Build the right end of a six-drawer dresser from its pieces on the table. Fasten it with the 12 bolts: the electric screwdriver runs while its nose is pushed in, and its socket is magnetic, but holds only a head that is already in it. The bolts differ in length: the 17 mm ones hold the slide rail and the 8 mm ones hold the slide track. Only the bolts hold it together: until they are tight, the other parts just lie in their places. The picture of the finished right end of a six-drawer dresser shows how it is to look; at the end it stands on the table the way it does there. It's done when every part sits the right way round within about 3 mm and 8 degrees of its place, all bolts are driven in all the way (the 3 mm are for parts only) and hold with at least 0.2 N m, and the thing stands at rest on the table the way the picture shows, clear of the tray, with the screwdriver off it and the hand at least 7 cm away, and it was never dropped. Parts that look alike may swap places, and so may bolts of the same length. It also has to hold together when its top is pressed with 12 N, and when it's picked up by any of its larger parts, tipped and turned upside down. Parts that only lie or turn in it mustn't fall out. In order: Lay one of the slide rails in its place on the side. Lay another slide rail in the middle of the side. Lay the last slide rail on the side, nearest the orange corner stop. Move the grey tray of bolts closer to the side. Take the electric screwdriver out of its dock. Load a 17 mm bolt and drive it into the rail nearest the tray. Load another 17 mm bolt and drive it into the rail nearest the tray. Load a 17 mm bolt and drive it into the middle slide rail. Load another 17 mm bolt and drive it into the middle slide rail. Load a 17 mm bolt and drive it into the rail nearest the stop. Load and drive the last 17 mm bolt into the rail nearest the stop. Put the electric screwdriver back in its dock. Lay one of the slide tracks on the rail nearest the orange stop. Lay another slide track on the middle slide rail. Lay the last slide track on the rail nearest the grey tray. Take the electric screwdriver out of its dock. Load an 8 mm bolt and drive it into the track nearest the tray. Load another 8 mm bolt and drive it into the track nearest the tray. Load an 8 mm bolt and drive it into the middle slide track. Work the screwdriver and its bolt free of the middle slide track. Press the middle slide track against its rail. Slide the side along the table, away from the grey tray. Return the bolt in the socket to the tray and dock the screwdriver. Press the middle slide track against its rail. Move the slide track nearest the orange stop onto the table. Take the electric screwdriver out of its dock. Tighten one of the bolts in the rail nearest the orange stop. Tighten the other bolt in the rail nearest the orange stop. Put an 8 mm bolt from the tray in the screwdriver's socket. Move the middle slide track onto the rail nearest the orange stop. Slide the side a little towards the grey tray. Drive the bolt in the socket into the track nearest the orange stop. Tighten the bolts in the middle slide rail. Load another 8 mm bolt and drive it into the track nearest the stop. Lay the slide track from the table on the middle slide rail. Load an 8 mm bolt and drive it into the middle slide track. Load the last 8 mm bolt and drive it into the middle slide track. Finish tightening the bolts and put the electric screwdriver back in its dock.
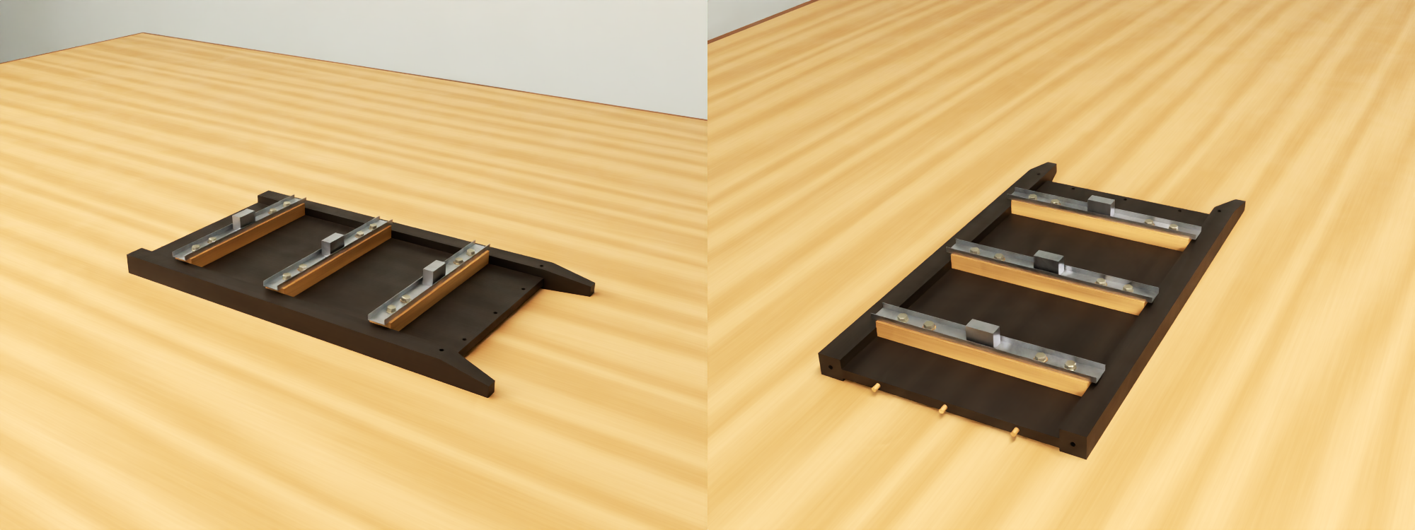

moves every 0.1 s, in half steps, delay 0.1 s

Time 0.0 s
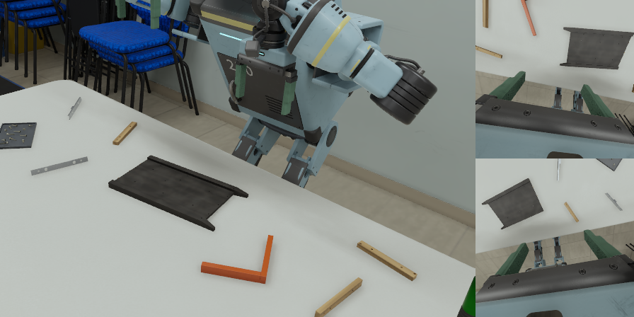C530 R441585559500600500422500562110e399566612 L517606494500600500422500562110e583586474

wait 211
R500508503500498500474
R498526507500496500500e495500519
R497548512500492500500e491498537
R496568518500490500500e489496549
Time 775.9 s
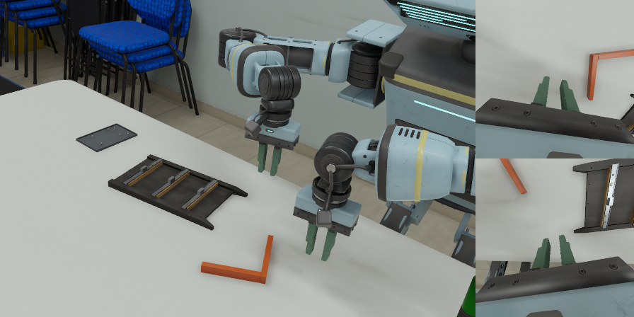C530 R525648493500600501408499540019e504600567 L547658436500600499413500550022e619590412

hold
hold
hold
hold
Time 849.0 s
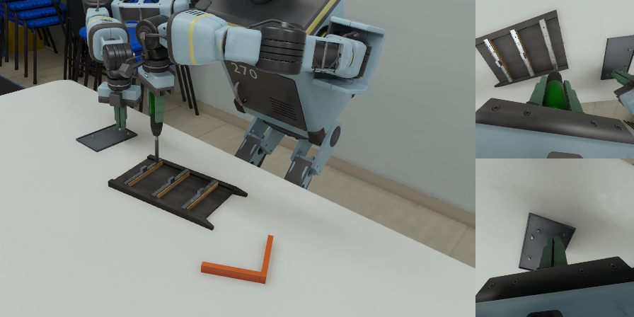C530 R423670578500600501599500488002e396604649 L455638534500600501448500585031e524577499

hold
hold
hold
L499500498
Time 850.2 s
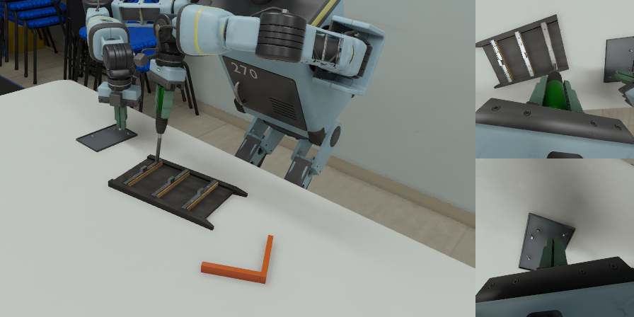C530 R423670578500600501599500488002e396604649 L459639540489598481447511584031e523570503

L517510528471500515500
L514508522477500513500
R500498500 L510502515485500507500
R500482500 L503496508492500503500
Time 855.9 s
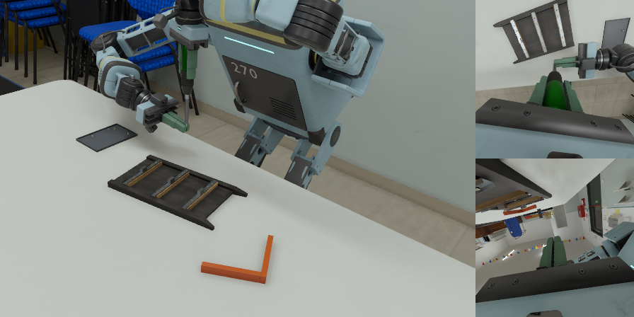C530 R474646539578514439562499578002e403633644 L474610539500600500448500585031e538561496

L498512501
L500512500500502500500
hold
L500508500500500500500
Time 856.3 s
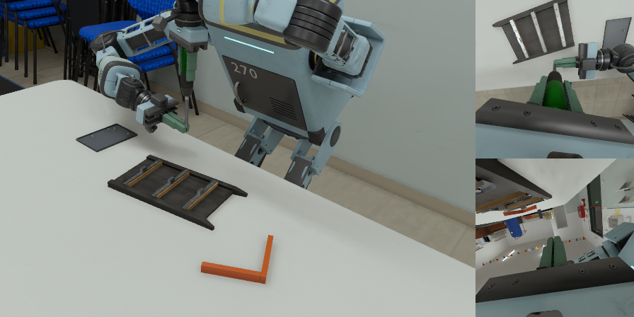C530 R474647539578515439562499578002e403633644 L473611539500600500448500585031e538562496

L501506502
L503502500
L503498500
L503496500
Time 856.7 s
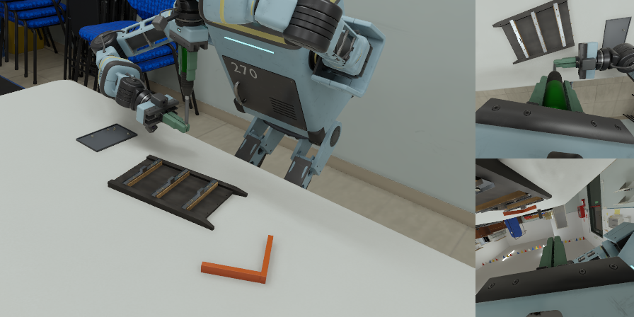C530 R474646539578515439562499578002e403633644 L474611539500600500448500585031e538562496

L501498502
L500500500
hold
hold
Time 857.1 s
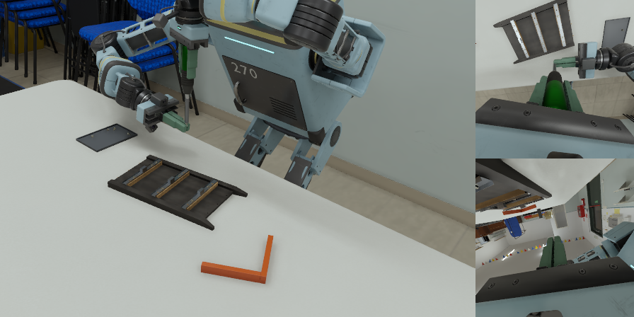C530 R474646539578514439562499578002e403633644 L474610539500600500448500585031e538561496

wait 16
L503500500
L503498500
L502496499
hold
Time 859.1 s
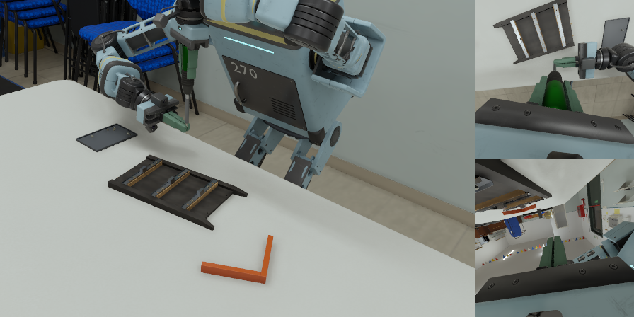C530 R474646539578514439562499578002e403633644 L474610539499600500448500585031e538561496

L500498500
hold
hold
hold
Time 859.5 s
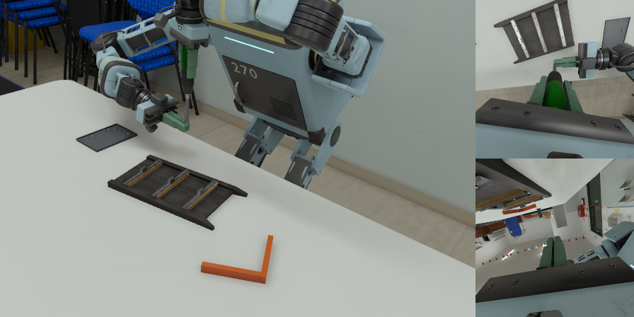C530 R474646539578514439562499578002e403633644 L474610539500600500448500585031e538561496

hold
hold
hold
hold
hold
hold
hold
hold
hold
hold
hold
hold
hold
hold
hold
hold
L498496501
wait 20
L502494499
L499490498
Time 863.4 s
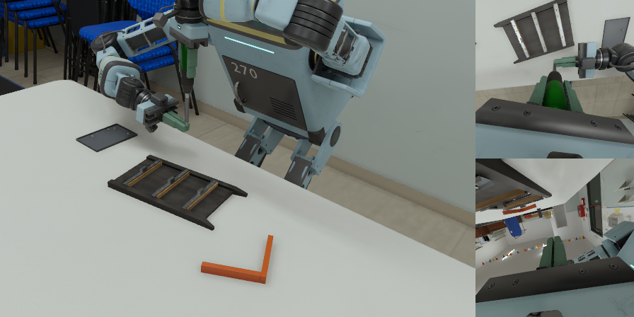C530 R474646539578514439562499578002e403633644 L474609539500600500448500585031e538561497

L495486497
L493486498
L490490497
L492496499
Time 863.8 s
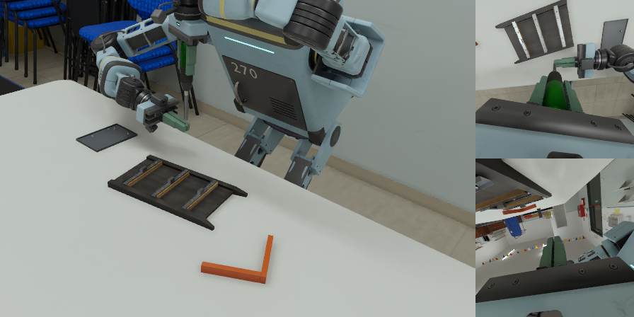C530 R474646539578514439562499578002e403633644 L473607538500600500448500585031e538561497

hold
hold
L500498500
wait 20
R498500501501500504500
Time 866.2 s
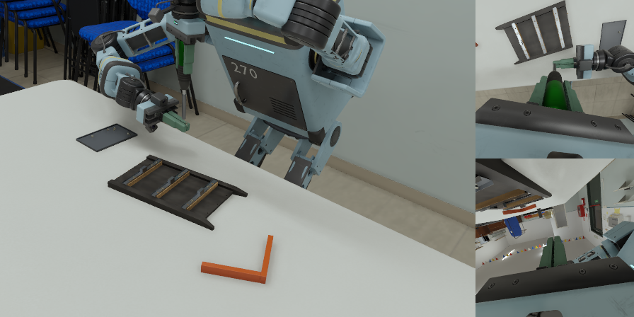C530 R474646539578514439562499578002e403633644 L472607538500600500448500585031e537561498

R497502502506500508500
R497502502510500513500
R498500501515498519500
R496498501516498520500
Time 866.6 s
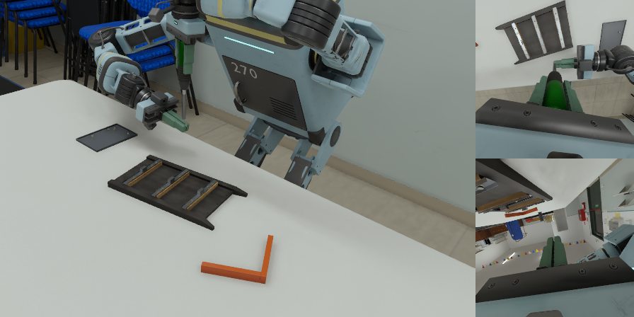C530 R474646539577520439562500578002e401628643 L472607538500600500448500585031e537561498

R496498501514500517500
R497500502509500511500
R498500501505500506500
hold
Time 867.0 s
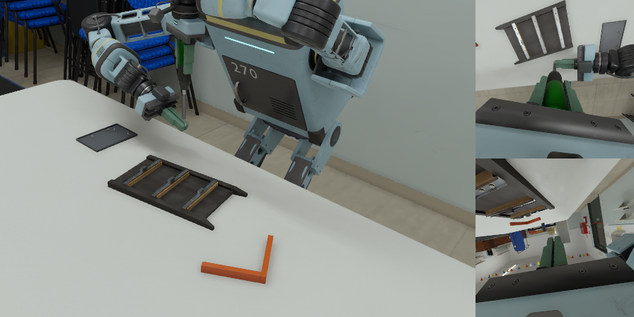C530 R473646539574535442562500579002e397617639 L472607538500600500448500585031e537561498

hold
hold
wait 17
L500500500
L504506502
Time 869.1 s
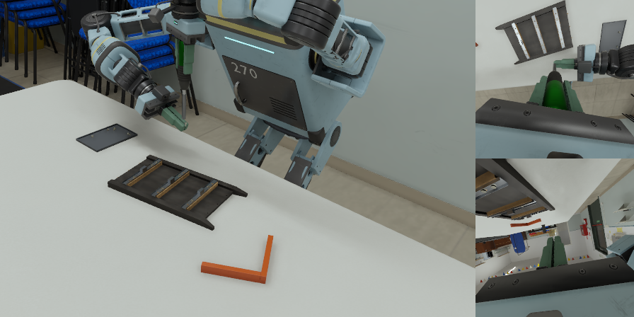C530 R473646539573536442562500579002e397616639 L472607538500600500448500585031e537561498

L507512505
L507510505
L502506503
L500504503
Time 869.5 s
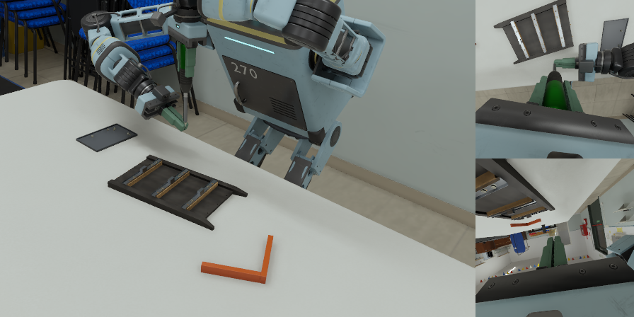C530 R473646539573536443562500579002e397616639 L473609539500600500448500585031e537561497

L500504503
L498506501
L500506500
L500508500
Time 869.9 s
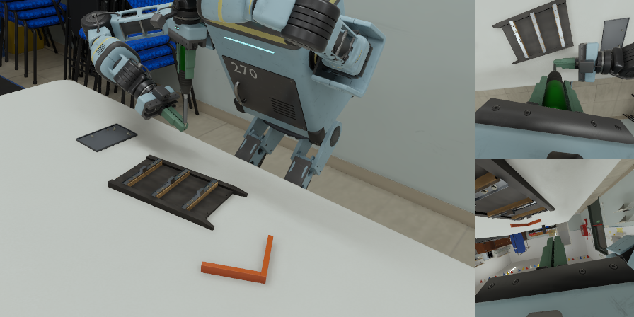C530 R473647540573537443562500579002e397616639 L472610539500600500448500585031e537562497

L502508499
L502510499
L502510499
L500510500
